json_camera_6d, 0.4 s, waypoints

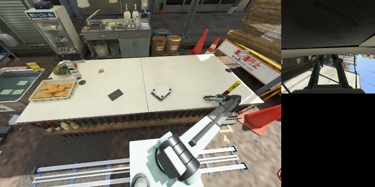R 707 48 1012, -81 -2 59, -42 72 -56, 24. Base. Head -5 52. Camera 852, 0 -61 -79
{"arm": {"position": [0.707, 0.048, 1.012], "rotation": [0.409, 0.696, 0.590, -0.421, 0.717, -0.555], "gripper": 0.024}, "base": [0.000, 0.000, 0.000], "head": [-0.094, 0.915]}

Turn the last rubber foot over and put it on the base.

{"arm": {"position": [0.707, 0.049, 1.016], "rotation": [0.409, 0.696, 0.590, -0.421, 0.717, -0.555], "gripper": 0.013}, "base": [0.000, 0.000, 0.000], "head": [-0.095, 0.915]}
